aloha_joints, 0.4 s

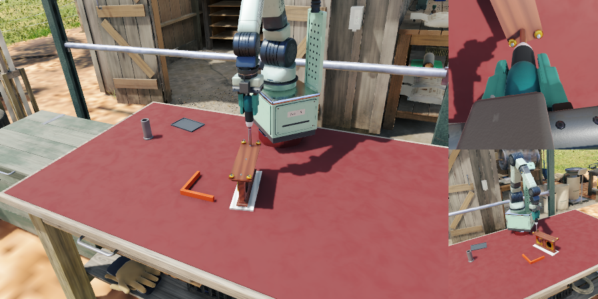R joints -35 13 14 130 -6 37 2, 227 226 270, 0 0 -100, 79 -61 0, 34. Camera 602 1270 760, -22 -84 -50, -95 29 -7
[-0.618, 0.228, 0.253, 2.270, -0.097, 0.653, 0.031, 0.36]

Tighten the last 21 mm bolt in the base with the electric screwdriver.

[-0.617, 0.236, 0.252, 2.276, -0.098, 0.641, 0.031, 0.26]
